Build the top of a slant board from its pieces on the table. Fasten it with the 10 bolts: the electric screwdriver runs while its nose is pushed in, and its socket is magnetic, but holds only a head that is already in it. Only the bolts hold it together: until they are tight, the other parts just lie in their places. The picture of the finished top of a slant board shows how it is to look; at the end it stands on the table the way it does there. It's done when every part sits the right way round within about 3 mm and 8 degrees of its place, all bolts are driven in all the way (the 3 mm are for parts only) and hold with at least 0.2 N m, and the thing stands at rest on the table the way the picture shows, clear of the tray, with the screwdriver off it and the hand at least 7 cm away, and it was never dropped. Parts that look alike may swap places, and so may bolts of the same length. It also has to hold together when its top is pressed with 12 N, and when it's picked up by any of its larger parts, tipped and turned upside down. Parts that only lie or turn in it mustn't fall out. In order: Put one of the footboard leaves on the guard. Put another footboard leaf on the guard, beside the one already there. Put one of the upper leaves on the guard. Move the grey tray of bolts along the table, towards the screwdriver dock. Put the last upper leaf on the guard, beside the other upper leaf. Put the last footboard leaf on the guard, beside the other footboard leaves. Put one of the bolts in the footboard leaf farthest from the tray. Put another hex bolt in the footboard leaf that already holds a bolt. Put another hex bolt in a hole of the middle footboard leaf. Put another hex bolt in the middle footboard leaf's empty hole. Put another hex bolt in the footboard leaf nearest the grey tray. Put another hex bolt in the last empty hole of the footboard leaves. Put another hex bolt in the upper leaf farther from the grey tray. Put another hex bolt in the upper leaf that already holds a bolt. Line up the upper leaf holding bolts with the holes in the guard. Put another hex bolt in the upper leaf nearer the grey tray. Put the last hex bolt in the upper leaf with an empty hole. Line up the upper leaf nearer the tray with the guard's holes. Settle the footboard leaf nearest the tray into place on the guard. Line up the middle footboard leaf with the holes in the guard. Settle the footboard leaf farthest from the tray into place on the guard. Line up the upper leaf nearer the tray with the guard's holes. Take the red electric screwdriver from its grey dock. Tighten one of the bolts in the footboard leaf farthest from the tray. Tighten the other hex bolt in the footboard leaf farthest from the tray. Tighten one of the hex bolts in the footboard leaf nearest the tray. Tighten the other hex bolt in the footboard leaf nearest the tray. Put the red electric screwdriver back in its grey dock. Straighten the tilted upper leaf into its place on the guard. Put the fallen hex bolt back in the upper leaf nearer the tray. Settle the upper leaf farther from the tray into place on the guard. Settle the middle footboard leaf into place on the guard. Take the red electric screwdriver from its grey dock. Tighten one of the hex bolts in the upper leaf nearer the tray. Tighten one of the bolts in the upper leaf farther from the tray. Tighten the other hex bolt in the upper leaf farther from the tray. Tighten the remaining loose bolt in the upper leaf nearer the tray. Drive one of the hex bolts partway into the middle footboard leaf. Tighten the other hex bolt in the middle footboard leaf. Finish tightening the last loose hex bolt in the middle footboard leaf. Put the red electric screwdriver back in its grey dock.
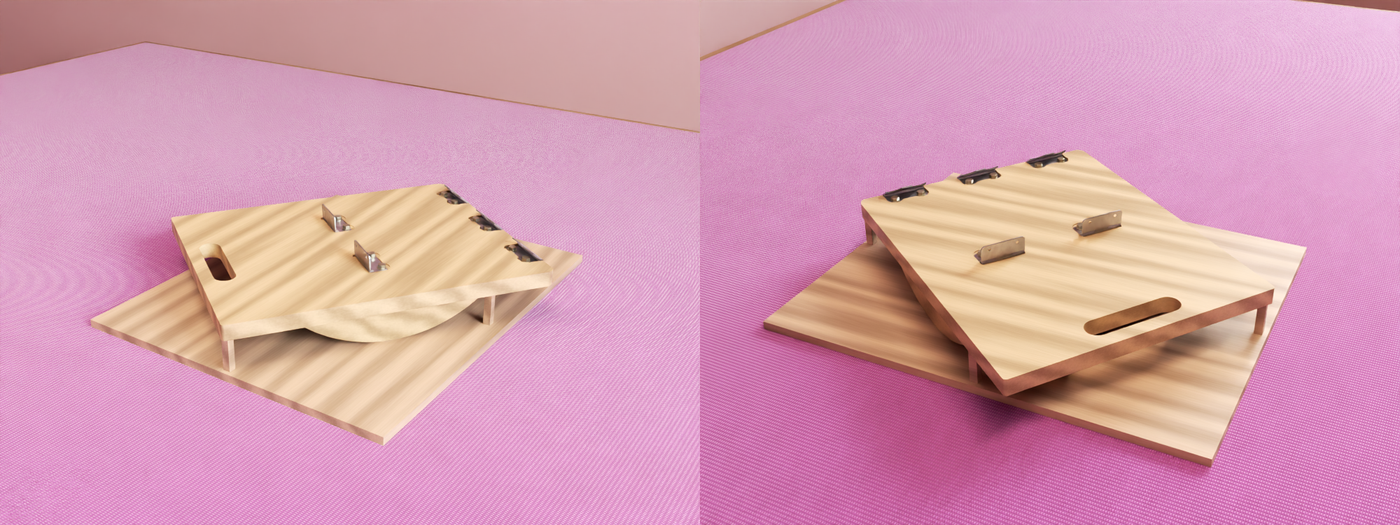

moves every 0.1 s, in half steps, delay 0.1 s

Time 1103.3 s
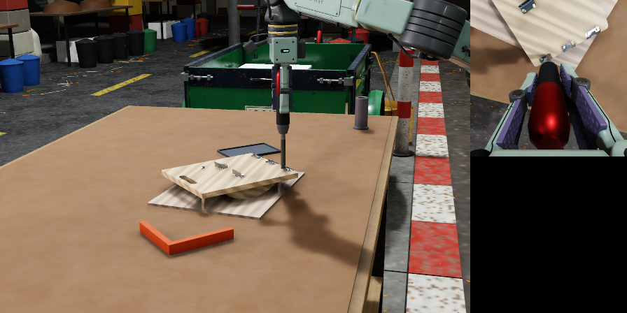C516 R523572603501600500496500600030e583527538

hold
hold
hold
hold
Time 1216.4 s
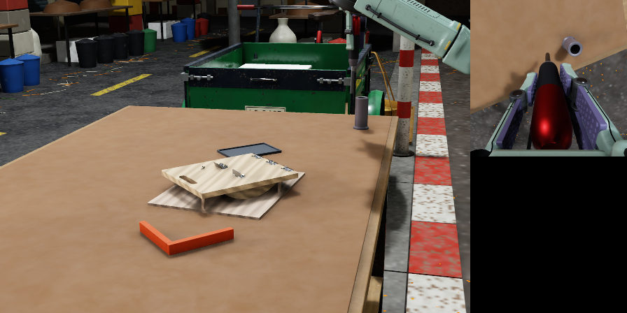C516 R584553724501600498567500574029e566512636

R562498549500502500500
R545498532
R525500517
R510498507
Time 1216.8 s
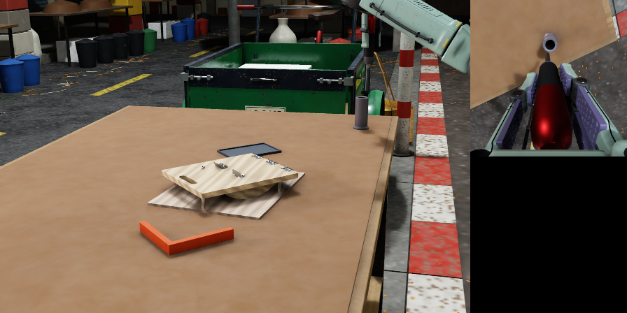C516 R596553733501600498569501573029e573512648

hold
hold
hold
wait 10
R496500501
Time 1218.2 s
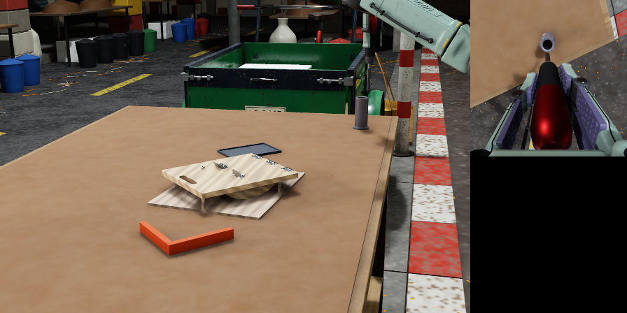C516 R596554733501600498569500573029e573512649

R484508507501500499500
R476516512503500497500
R479522512503500497500
R487524507504500499500
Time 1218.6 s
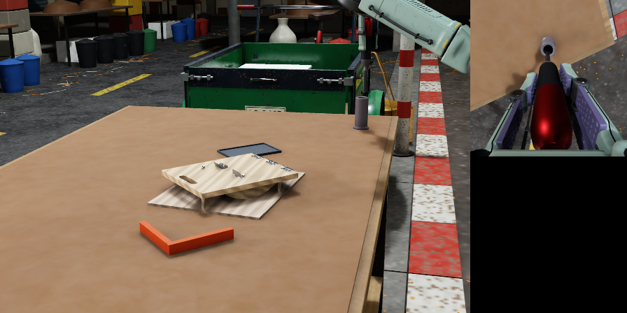C516 R593556735503600499569499573029e572514649

R494528503
R499530499
R500532500
R500536500
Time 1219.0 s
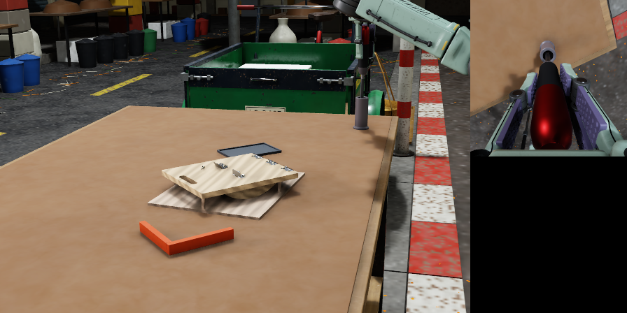C516 R592563736503600501569497573029e570516648

R500550503
R499558504
R500552503
R500538500
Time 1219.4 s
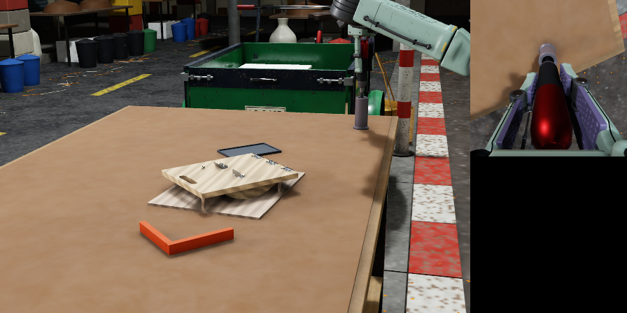C516 R592574736503600501569497573029e568521648

R499526499500500500500
R500522497
R503520497
R503516497
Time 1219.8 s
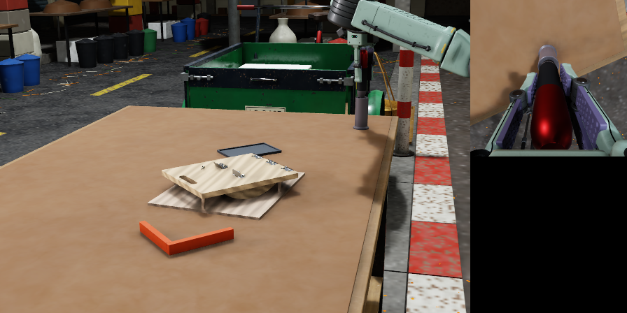C516 R592580736503600501569497573029e567524648

hold
R499500499
hold
hold
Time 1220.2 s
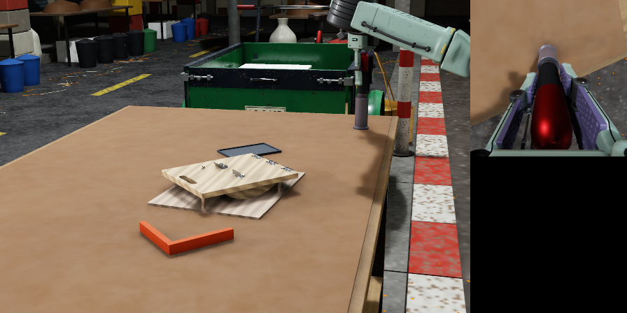C516 R592582736503600501569497573029e566525648

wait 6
R500500500499500501525
hold
hold
hold
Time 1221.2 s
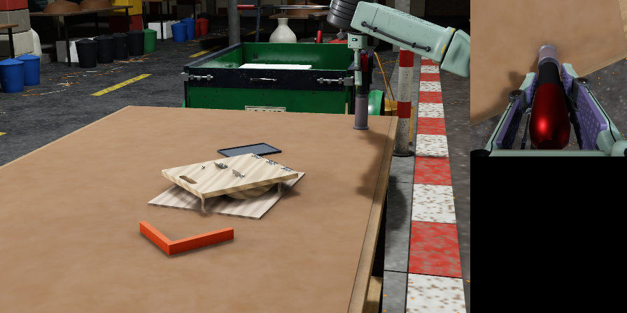C516 R592582736503600501569498573035e566525648

hold
hold
R500488500
R503468500
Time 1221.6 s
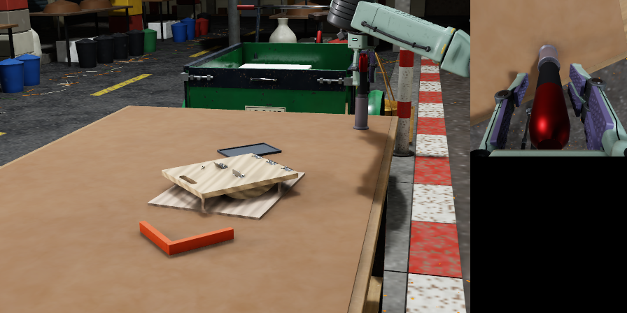C516 R592582736503600500569498573055e566525648

R503440500
R503414500
R501402496
R506404492
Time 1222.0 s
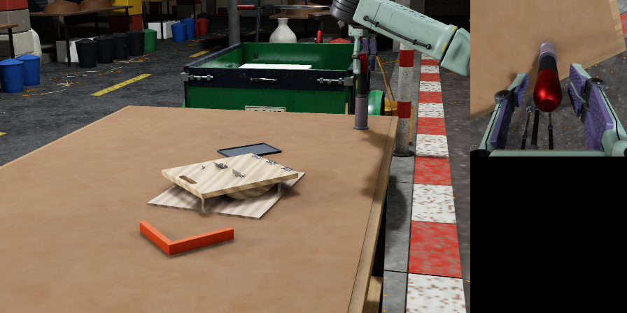C516 R592570736503600501569498573055e568520648

R506424486
R507450479
R505476479
R503490489
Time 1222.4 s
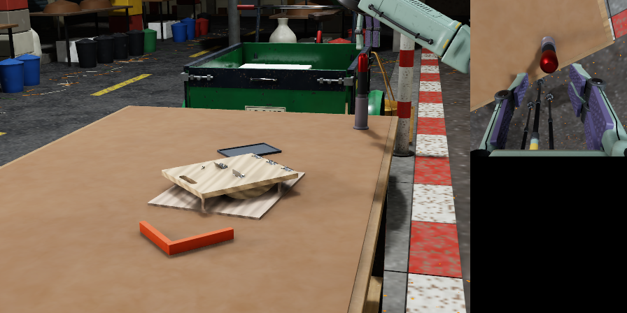C516 R593554733503600501569498573055e571512646

hold
hold
hold
hold
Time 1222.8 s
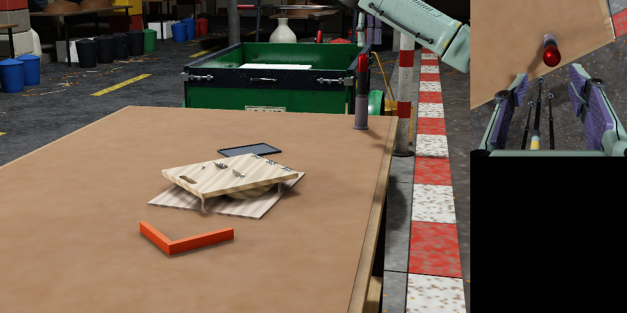C516 R594552731503600500569498573055e571512645

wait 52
R500500497500498500490
R504502482500490500500e487504484
R510506462500482500500e475514471
R515514441500472500500e465518456
R519522425500464500500
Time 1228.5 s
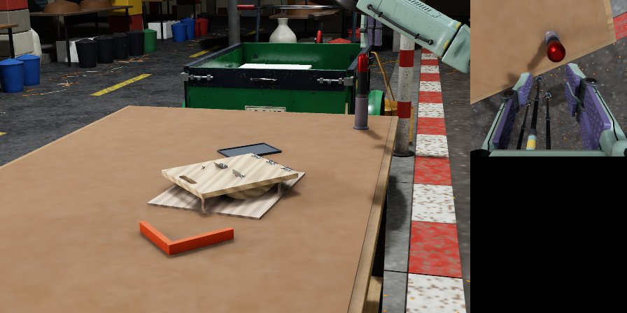C516 R595553728503600501564498577044e569513643

R524526418499460499500e465514436
R521524415499458499500e467522437
R510522412499456499500
R498520409499456499500
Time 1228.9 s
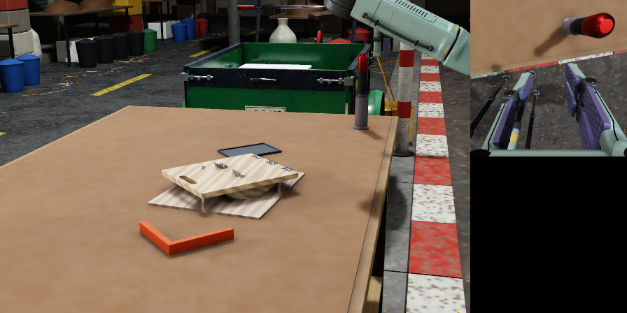C516 R599558711502600502540497592045e561516629

R488522411499454499500e483496411
R480524416497454500500
R470524429497458500500
R464522443499464499500
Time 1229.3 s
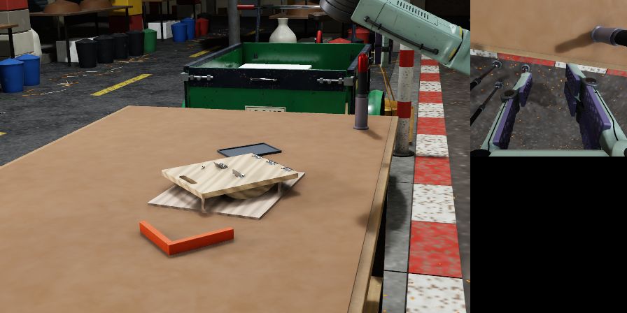C516 R597563693501600503508497600045e557515611

R461520451499468499500
R460518456497470500500e499510445
R457516458497470500500
R454516461497472500500
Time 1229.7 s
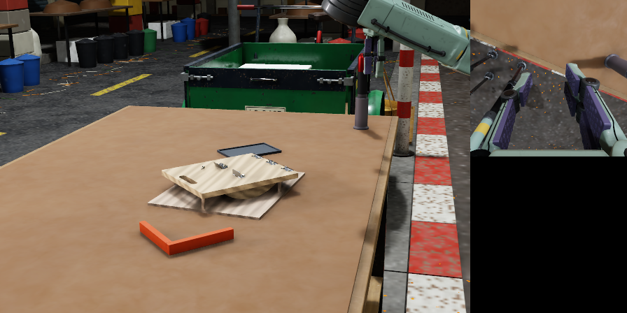C516 R589567682501600503483498599045e557516596

R451516461497472500500
R450514463499472499500
R450514463500472500500
R451514464499474501500
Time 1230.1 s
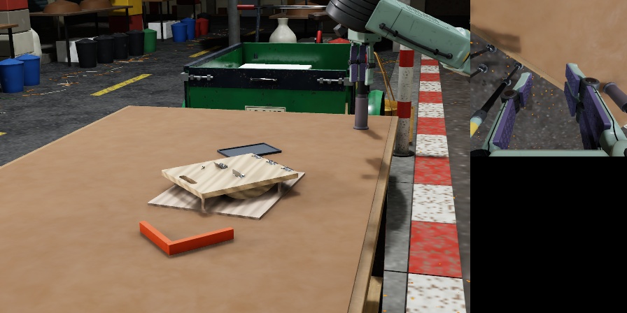C516 R579570674501600502463499593045e558518585

R452516463497474500500
R451516461497474500500
R448516464499474501500
R445514467499472501500e508512465
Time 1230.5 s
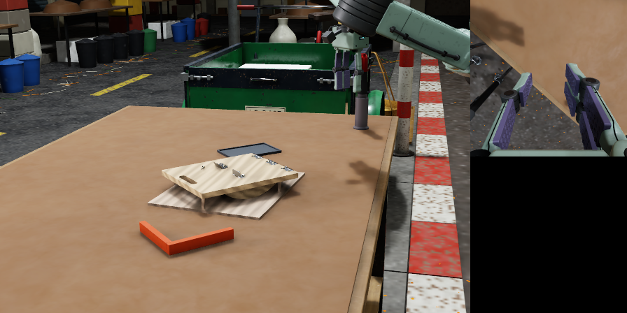C516 R569574666501600501446500584045e560519575

R448516467499472499500
R451516467499474499500
R450514465499474501500
R448514467499474501500
